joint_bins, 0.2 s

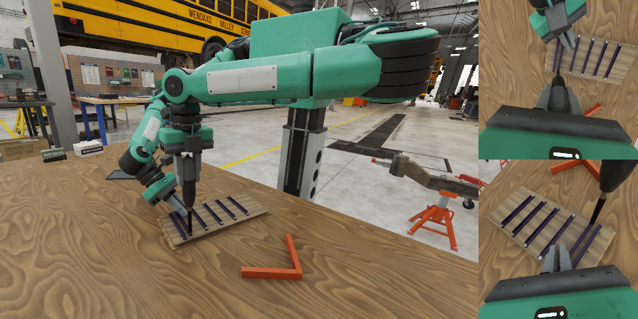R joints 54 29 -83 72 -69 64 -92, 552 -63 791, -33 63 -70, 89 46 0, 8. L joints 77 18 -91 87 -103 84 -37, 597 19 940, 1 0 -100, -96 29 -1, 30. Torso joints 725. Base. Camera 887 406 1155, -74 -59 -33, -64 77 4

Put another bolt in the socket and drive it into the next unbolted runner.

128 128 128 128 128 128 128 21 128 128 128 127 128 128 127 46 128 128 128 128
